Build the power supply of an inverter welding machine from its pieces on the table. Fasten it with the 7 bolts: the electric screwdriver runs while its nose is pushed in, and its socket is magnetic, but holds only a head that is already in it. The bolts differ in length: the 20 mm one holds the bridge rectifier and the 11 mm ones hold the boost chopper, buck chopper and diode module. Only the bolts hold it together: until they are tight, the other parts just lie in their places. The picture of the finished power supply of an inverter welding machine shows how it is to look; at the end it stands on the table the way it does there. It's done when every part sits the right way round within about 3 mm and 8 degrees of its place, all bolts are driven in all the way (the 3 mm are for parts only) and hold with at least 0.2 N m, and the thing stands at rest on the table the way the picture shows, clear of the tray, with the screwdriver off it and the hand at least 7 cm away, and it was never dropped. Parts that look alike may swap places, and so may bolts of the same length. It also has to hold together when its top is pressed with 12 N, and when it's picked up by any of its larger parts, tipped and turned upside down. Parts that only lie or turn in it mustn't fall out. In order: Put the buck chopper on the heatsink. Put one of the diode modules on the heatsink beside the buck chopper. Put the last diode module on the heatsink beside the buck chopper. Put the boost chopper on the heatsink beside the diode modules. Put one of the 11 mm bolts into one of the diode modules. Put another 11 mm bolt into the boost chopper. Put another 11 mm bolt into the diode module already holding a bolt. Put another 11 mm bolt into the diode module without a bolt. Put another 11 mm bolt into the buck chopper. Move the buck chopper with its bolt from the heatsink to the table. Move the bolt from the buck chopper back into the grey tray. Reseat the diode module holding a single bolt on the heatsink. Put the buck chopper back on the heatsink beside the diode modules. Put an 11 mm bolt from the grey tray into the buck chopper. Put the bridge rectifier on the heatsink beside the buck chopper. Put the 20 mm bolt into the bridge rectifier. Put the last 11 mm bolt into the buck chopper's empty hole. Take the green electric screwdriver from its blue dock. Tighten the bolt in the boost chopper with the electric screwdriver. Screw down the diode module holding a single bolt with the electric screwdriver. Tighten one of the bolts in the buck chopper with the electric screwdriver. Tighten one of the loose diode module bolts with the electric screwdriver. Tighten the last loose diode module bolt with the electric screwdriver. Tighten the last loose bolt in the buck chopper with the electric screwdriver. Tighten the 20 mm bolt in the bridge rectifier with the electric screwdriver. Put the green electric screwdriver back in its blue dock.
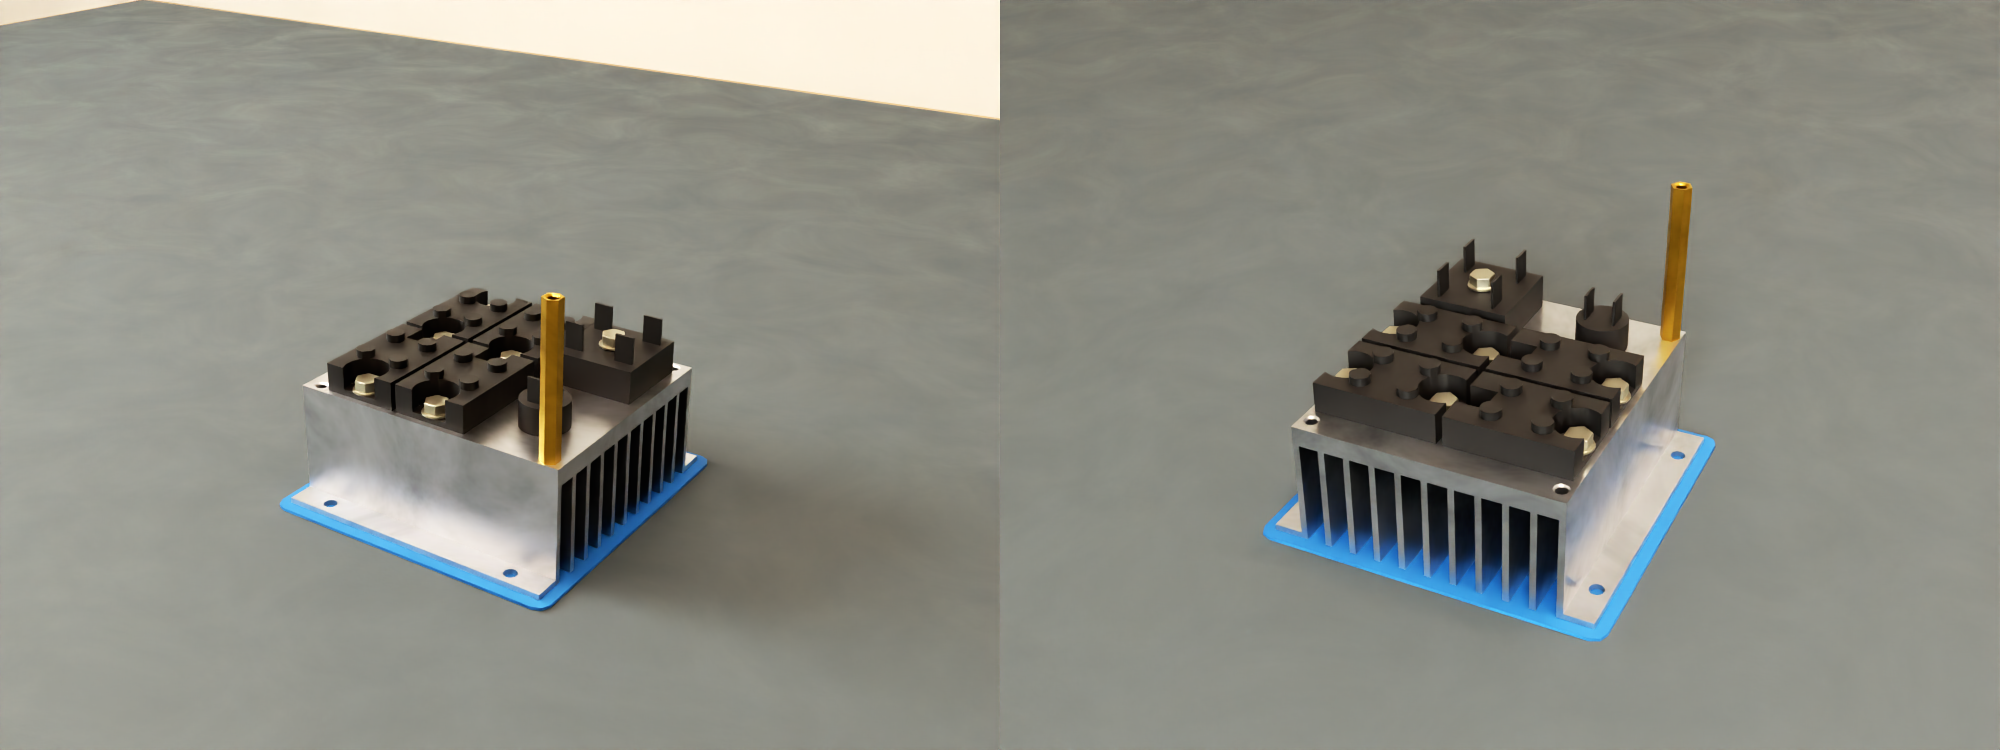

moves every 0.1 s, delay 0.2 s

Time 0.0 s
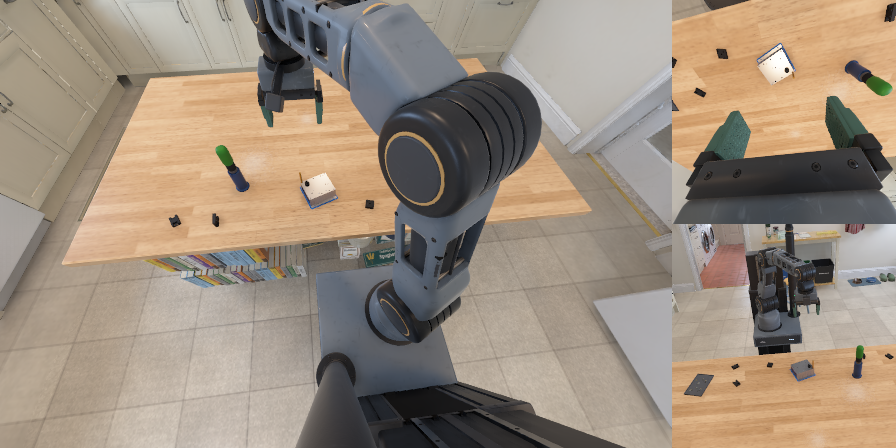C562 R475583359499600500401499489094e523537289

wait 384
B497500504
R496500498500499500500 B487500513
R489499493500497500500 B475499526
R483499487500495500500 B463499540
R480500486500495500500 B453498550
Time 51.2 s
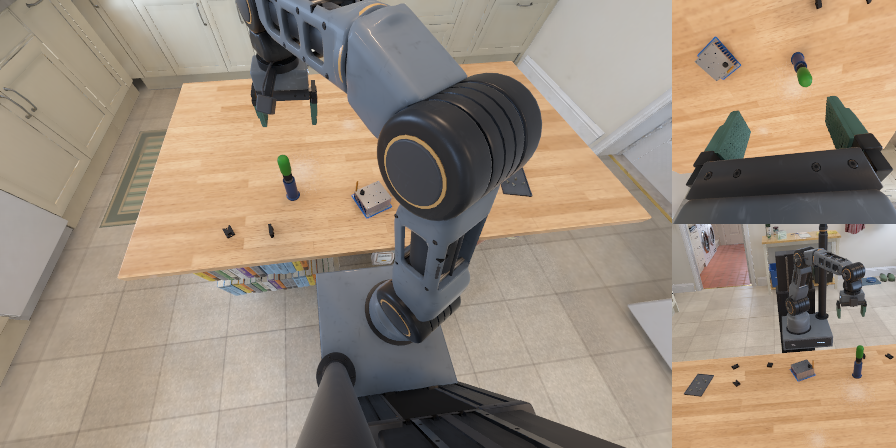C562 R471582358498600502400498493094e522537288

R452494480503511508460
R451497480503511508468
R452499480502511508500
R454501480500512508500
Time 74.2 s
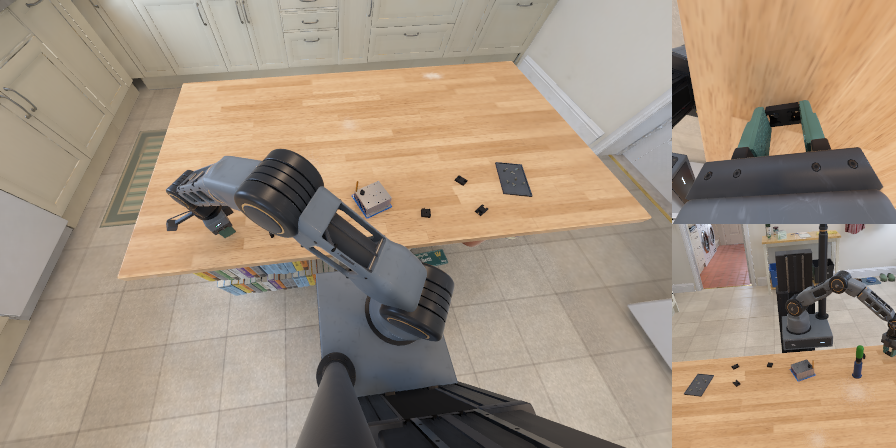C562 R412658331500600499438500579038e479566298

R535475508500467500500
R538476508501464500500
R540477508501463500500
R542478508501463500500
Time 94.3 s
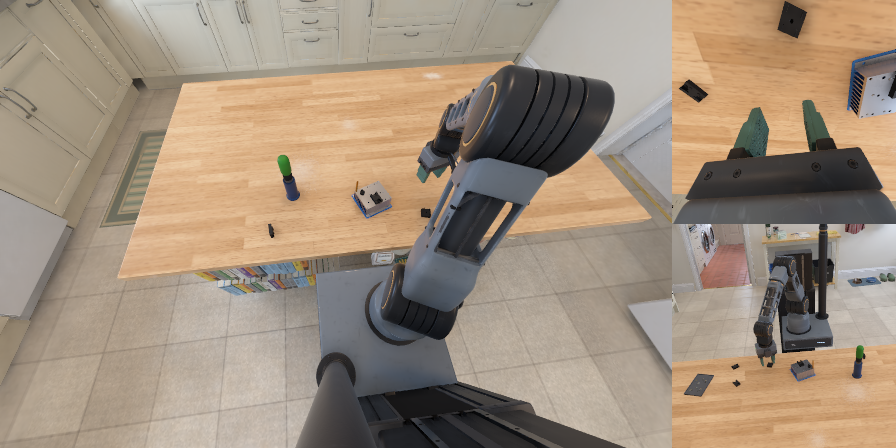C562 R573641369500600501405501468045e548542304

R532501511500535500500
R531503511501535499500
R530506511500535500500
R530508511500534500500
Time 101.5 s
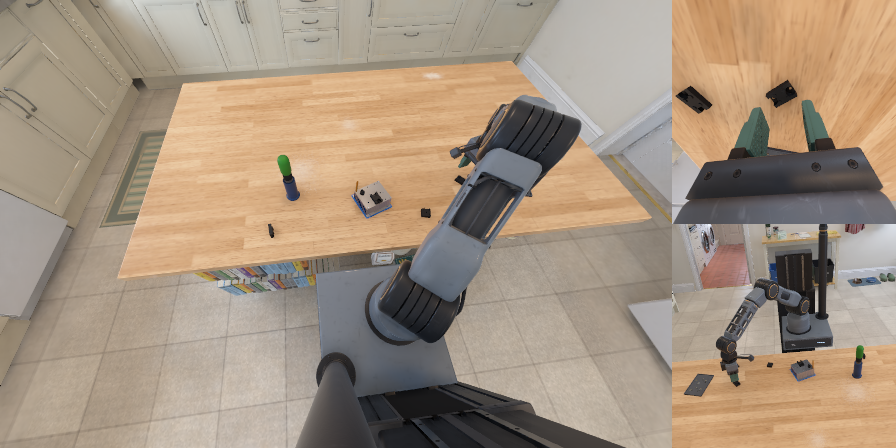C562 R612653383500600500461499592038e570563321

R497514497500479500500
R498514497500480500500
R498512497500486500500
R499510498500492500500
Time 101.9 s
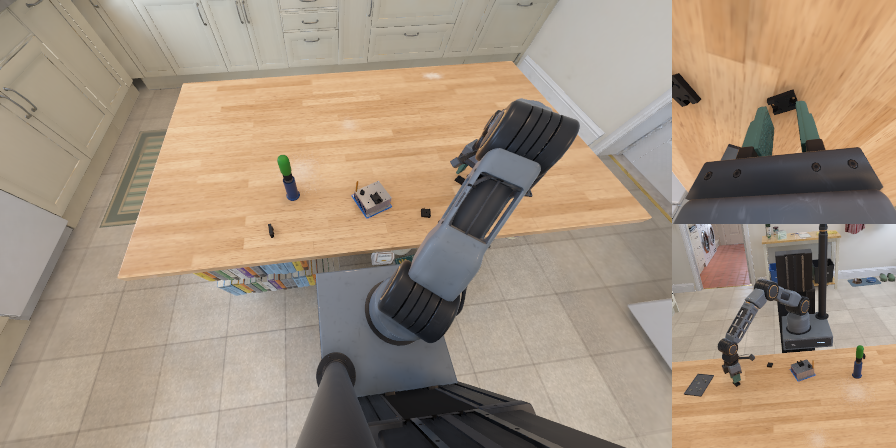C562 R611657382500600501440499580031e570564321

R499507499
R500505500
R500503500
R500502500500500500470
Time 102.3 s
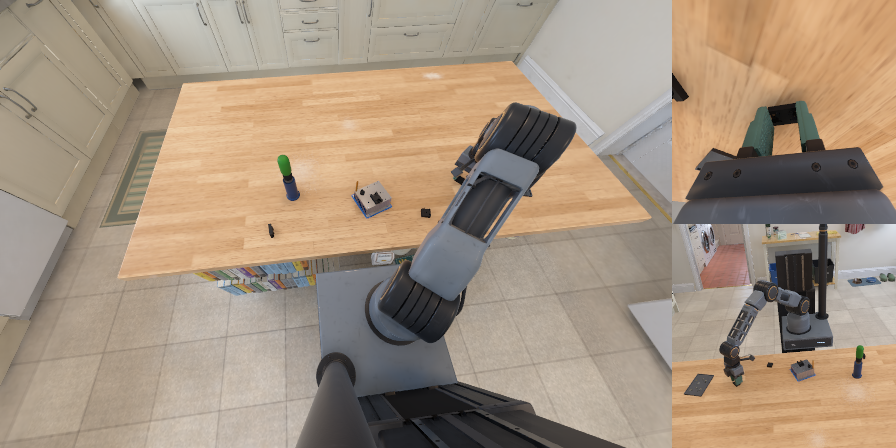C562 R611661381500600500429499570031e571565322

hold
hold
hold
hold
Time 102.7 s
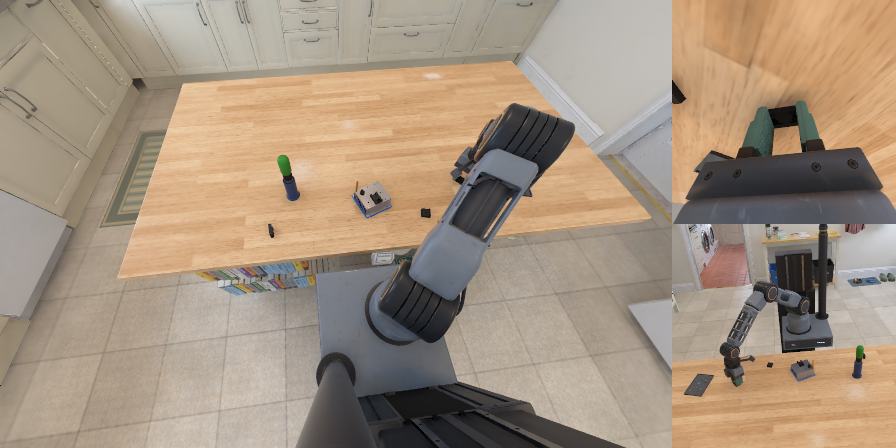C562 R611662381500600500429499570031e571566322

hold
hold
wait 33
R500499500
R500496500
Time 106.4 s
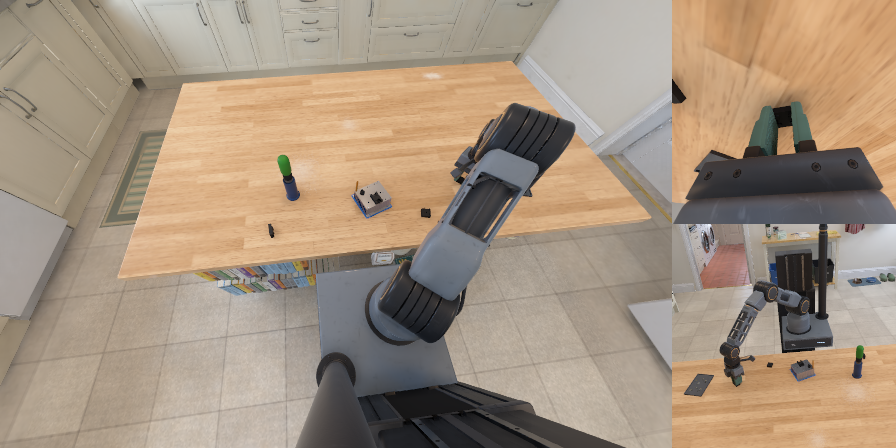C562 R611662381500600501429499570020e571566322

R499490500500498500500
R496485499500495500500
R491481498500490499500
R487478497501484499500
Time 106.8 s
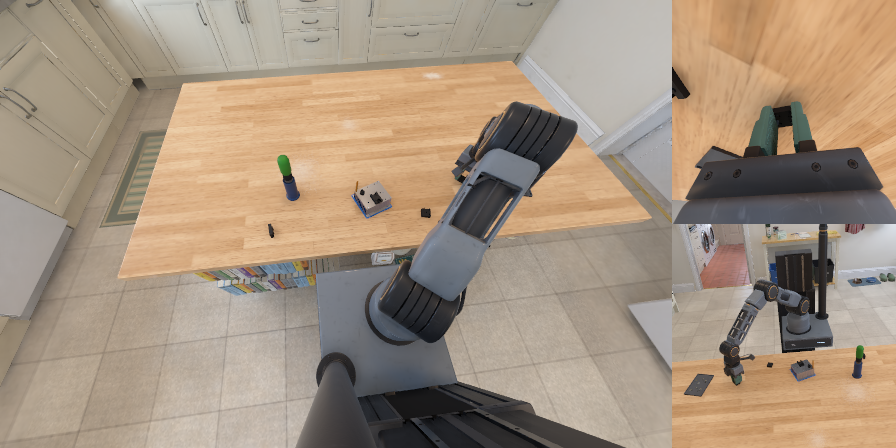C562 R611659381500600501428499569020e571565322

R482475495501478499500
R479474494501473499500
R476475494502469498500
R475477494502468498500
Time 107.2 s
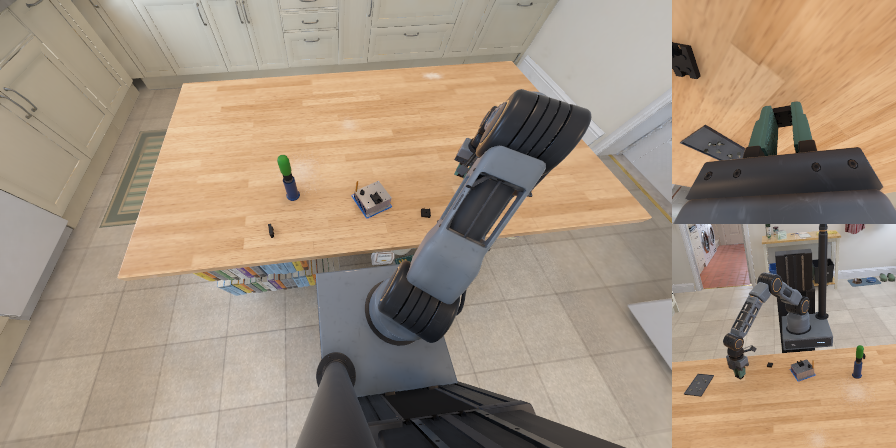C562 R604650380501600502412500547020e566557318

R473481492501467498500
R471484491500467498500
R469489490500466498500
R467493490499465499500
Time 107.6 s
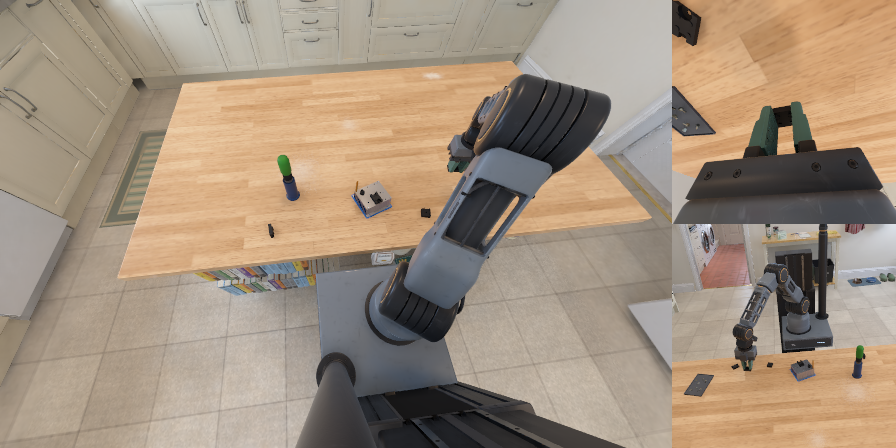C562 R593640376503600506400503501020e558548310

R466497490498464499500
R466499489498464499500
R465501489498464499500
R464501489498463499500
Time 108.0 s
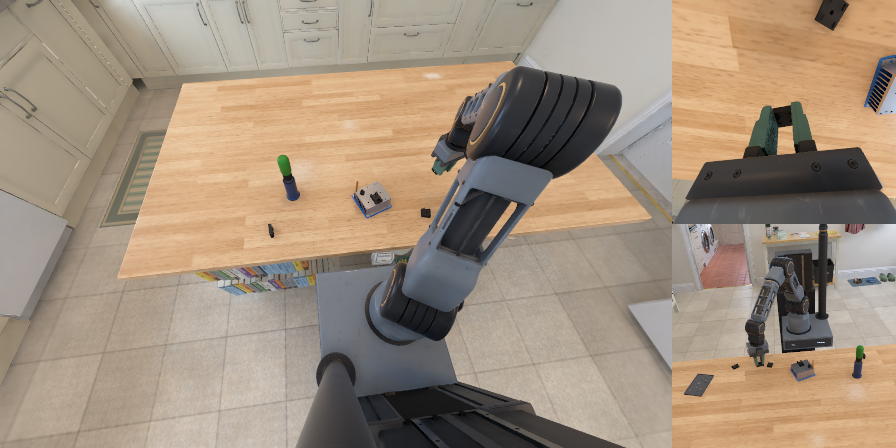C562 R579638372502600506413505451020e551543304

R463501490499463499500
R463501490499463500500
R464502489498463500500
R465504489498462500500
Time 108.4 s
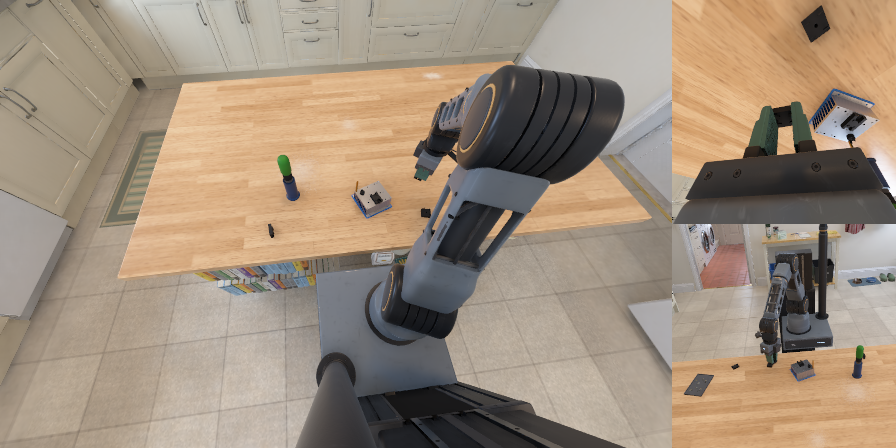C562 R564638368502600505452505413020e544540299

R466506489498462500500
R468509490498463500500
R472511491498467500500
R476512492498472500500
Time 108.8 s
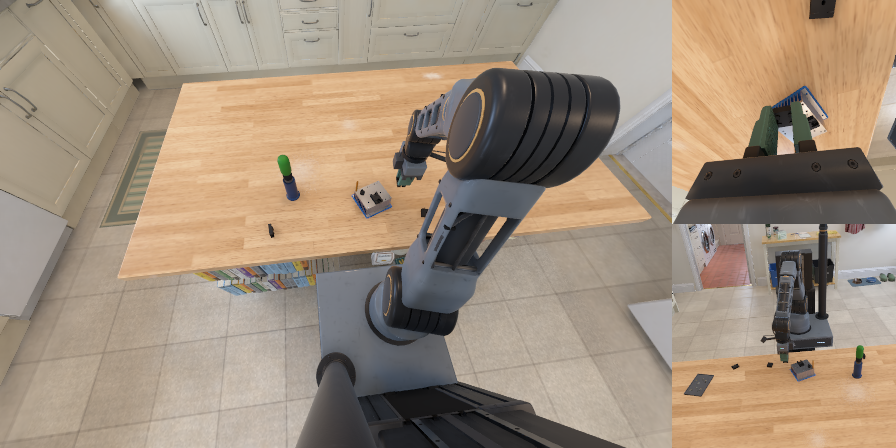C562 R549640363500600503506503400020e540538296

R482512494499479500500
R488511496499486500500
R494510498
R498508500500498500500
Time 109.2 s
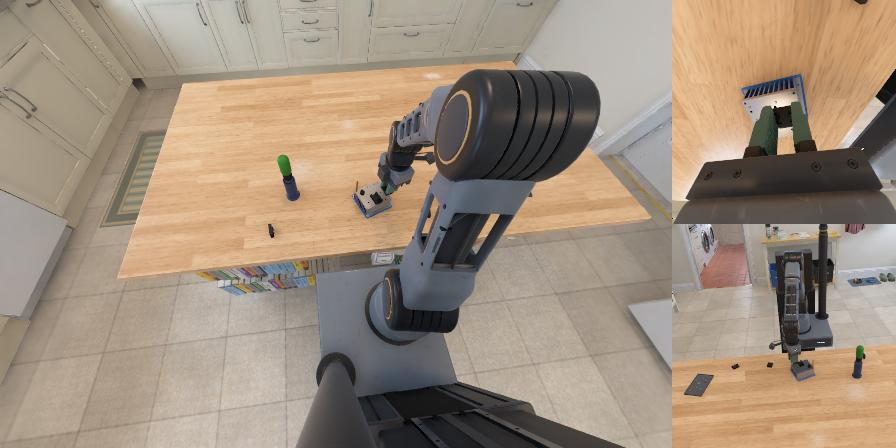C562 R539645360500600501542501409020e537538297

R499505501
hold
R500501500
R500501500
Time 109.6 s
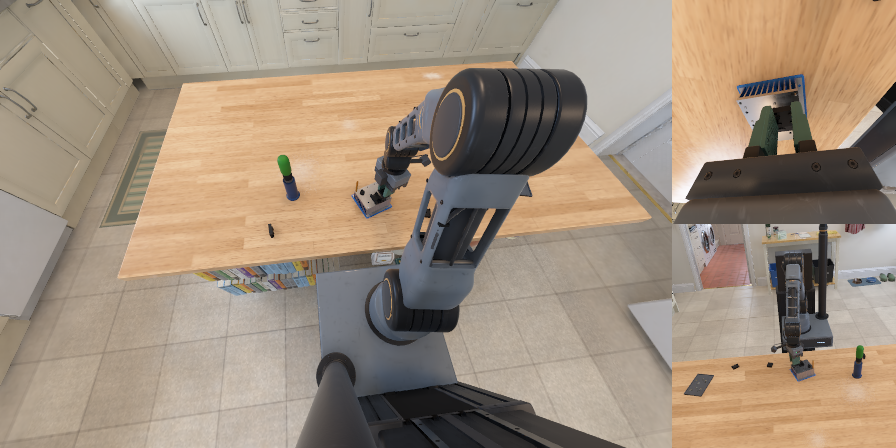C562 R538648360500600500546500411020e536539299

hold
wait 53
R500501499
R500502499
R500504500500500499500
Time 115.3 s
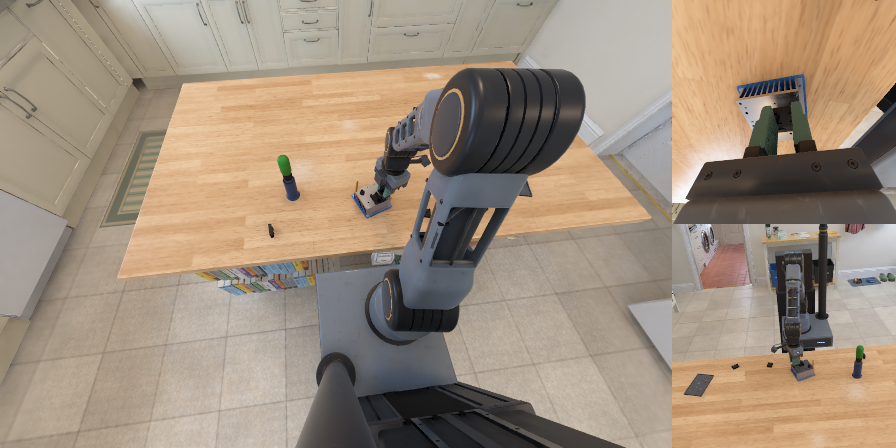C562 R538649360500600500546500411020e536539299

R500506501
R500506501
R500505501
R500504500
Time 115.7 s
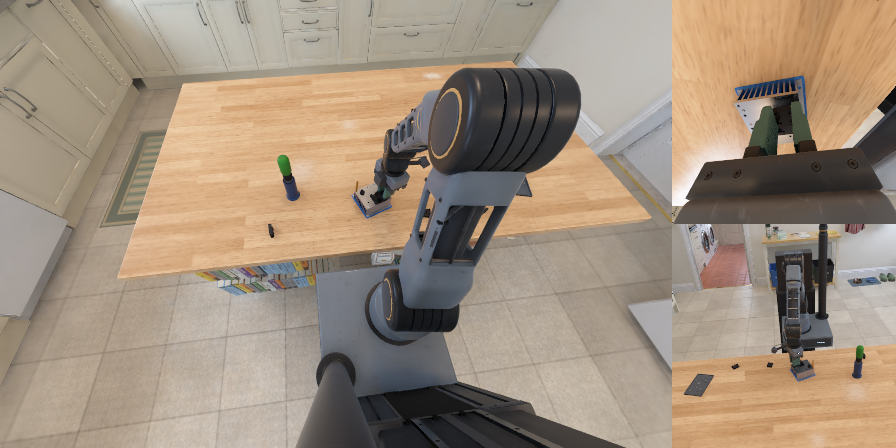C562 R538650360501600500546500411020e536540300

R500504500
hold
R500503500
hold
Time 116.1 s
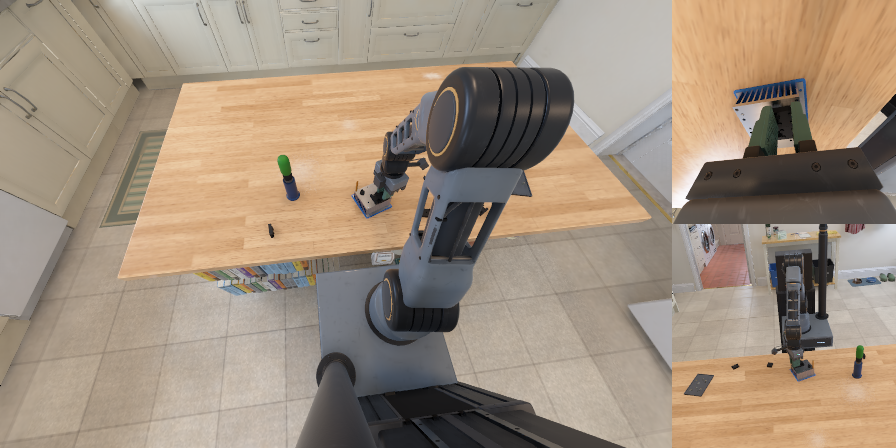C562 R538652360501600500546500411020e536540302

hold
hold
R500503500
hold
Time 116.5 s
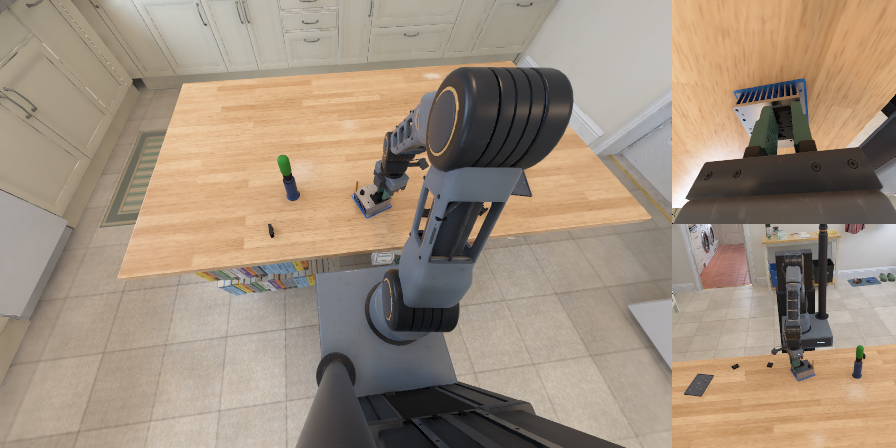C562 R538652360501600500546500411020e536540302

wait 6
R499503499
R498503499
hold
R498502499
hold
hold
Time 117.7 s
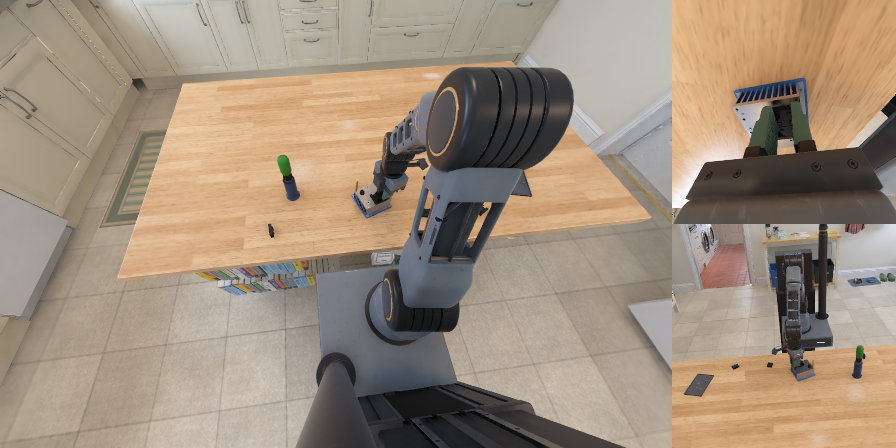C562 R538652360501600501546500411020e536540302

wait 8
R499502499
hold
R498503499
hold
R499503499
hold
hold
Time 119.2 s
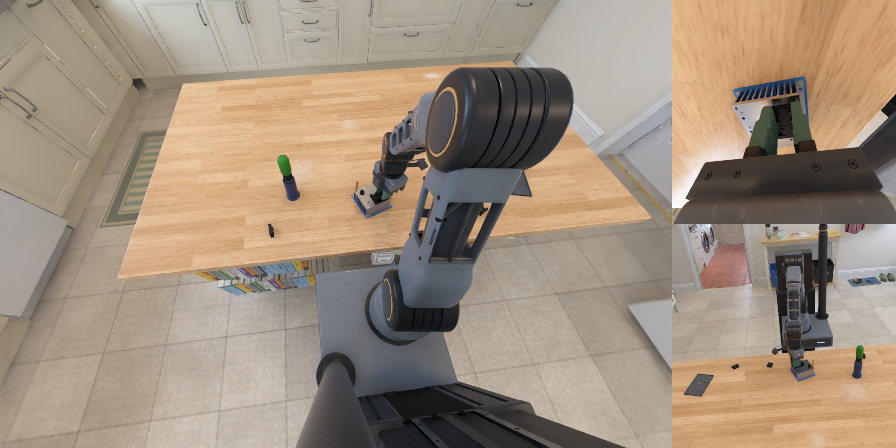C562 R537652360501600501546500411020e536540301

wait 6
R500502499
R501502499
hold
R502502500
hold
R502502500
hold
hold
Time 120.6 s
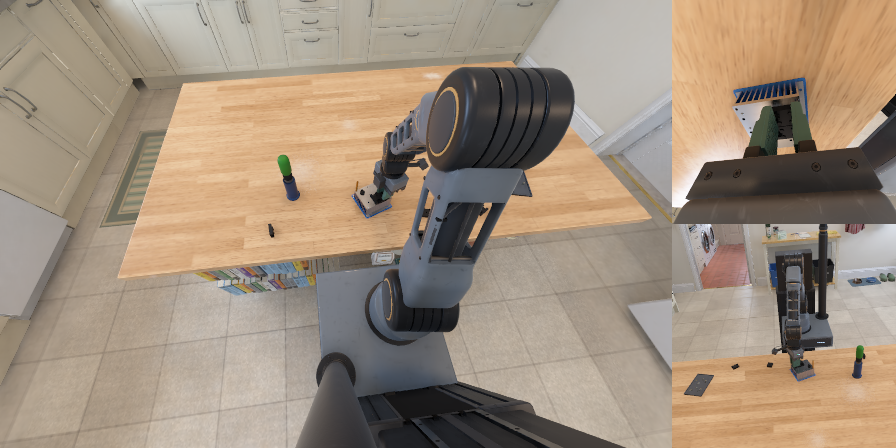C562 R538652360501600501546500411020e536540301

hold
hold
hold
hold
hold
hold
hold
R500502499
hold
R500502498
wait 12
R500503499
R500503500
R500503501
R500503502
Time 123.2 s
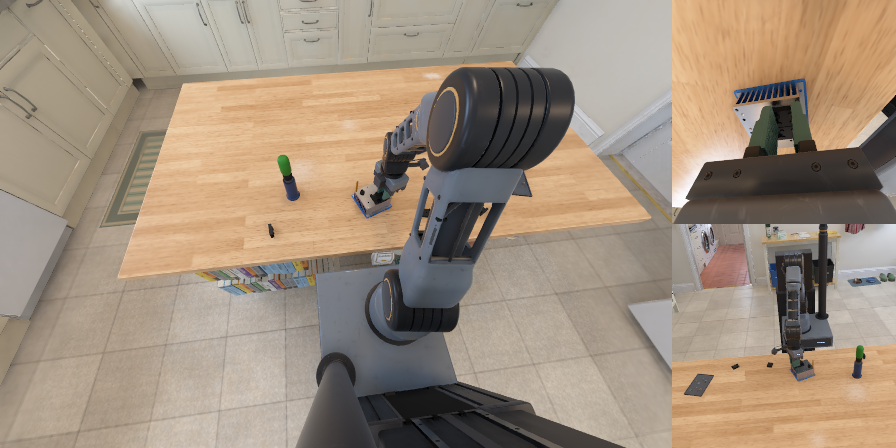C562 R538652360501600501546500411020e536540302

R500503503
hold
hold
hold
hold
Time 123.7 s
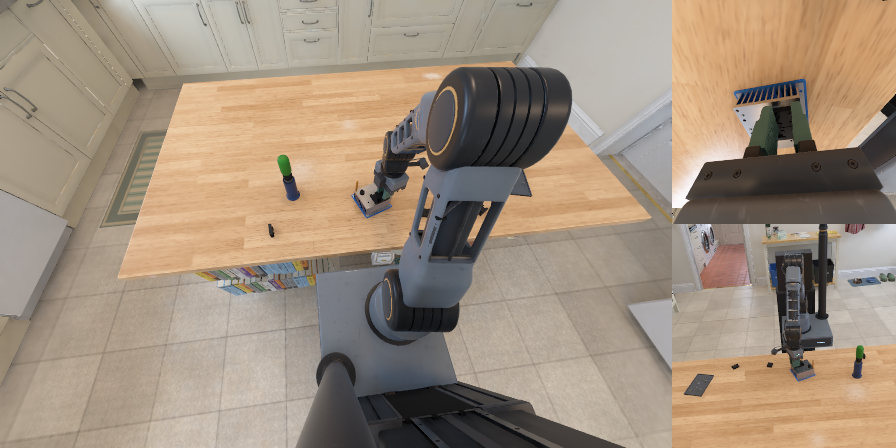C562 R538652360501600500546499411020e536540302

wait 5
R500502502
R500500501501500499514
R500500500501500499508
hold
hold
hold
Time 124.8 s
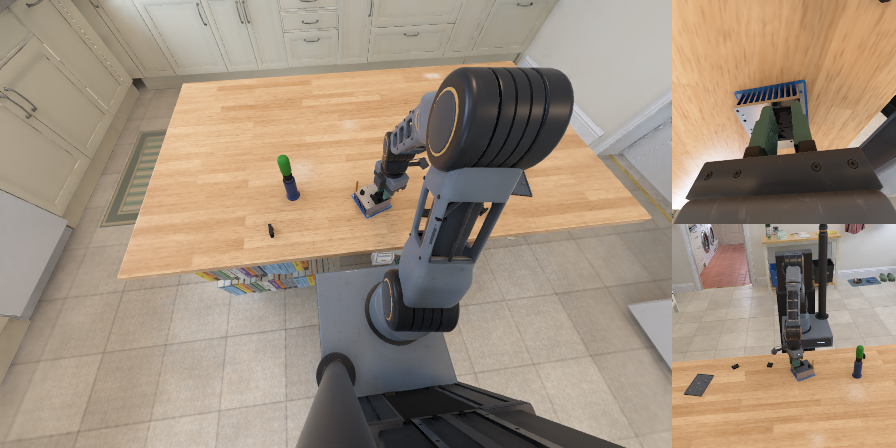C562 R538652360502600501546500411020e536540302

hold
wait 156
R500499500
R500496500
R499493499500501501500
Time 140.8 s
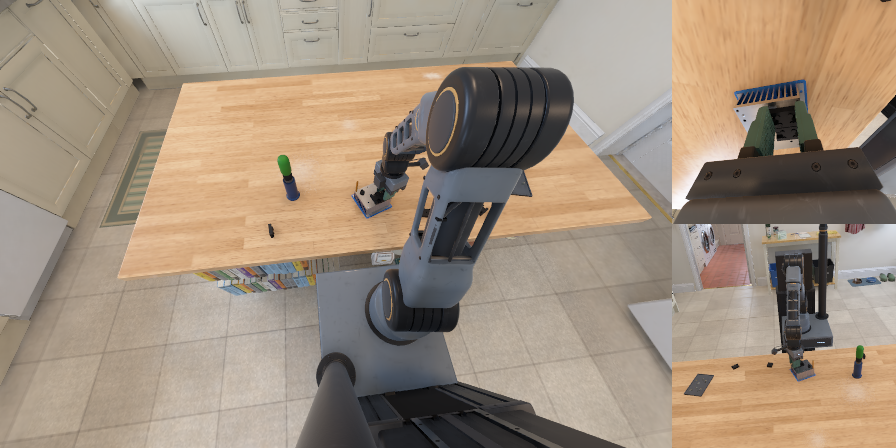C562 R538652360502600501546500411028e536540302

R496489496
R493486490500502502534
R488483482500503504500
R481483474501505505500
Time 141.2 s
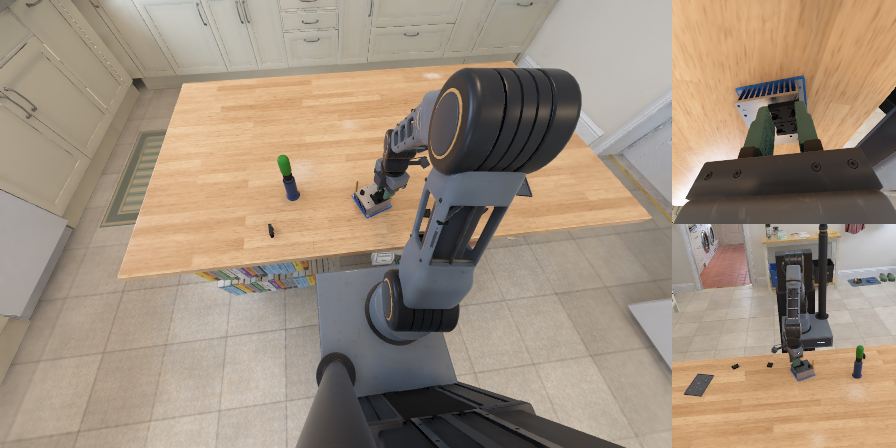C562 R538649359501600501545500411028e536539299

R472486467502506507500
R464489464502505508500
R458492466501503509500
R452495471500501510500
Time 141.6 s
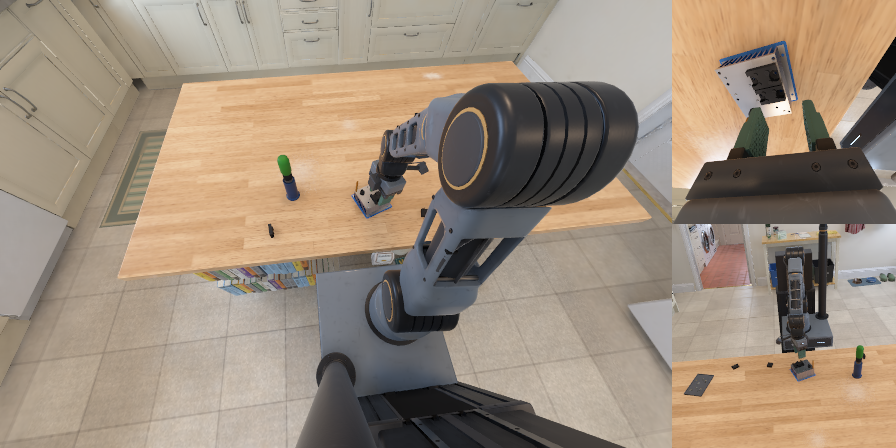C562 R530642349494600503539505408049e535535285

R448498476499498510500
R446499480498497509500
R445499481497497509500
R444500483496497509500
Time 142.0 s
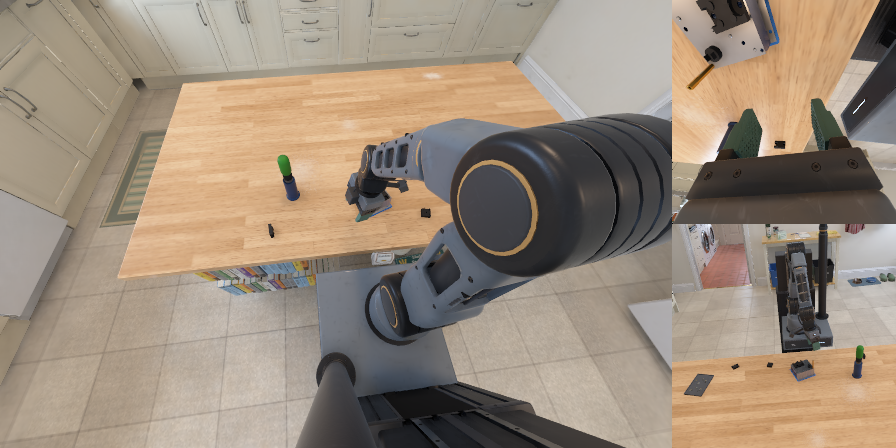C562 R510640336481598504536511407062e535534274

R444503488495498508500
R444508494494500507500
R445512500493502506500
R447515505492505506500
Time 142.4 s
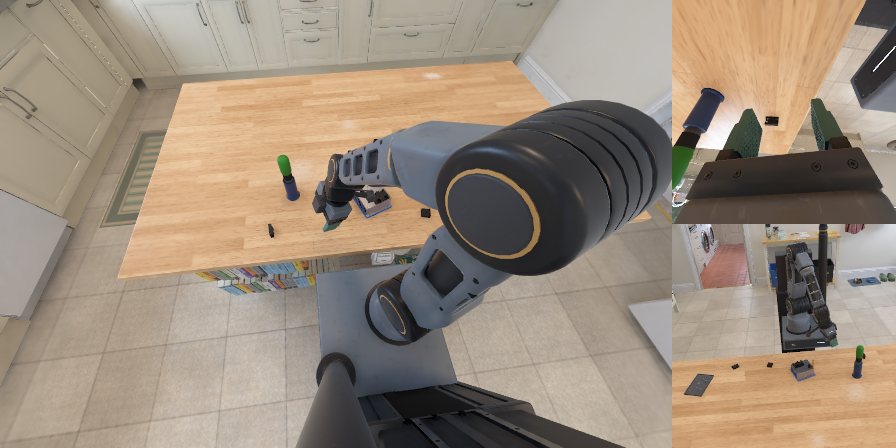C562 R486640330470595498539510408062e532534277

R450517508493506505500
R457517509494506504500
R466515508496505504500
R476513506498504503500
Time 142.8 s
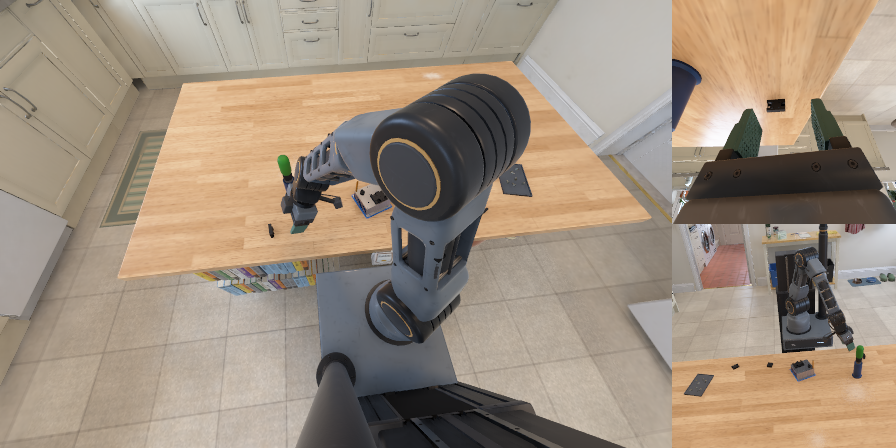C562 R464646331463592490533503406062e519538290

R487509503499502502500
R495505501499501501500
R499502501
hold
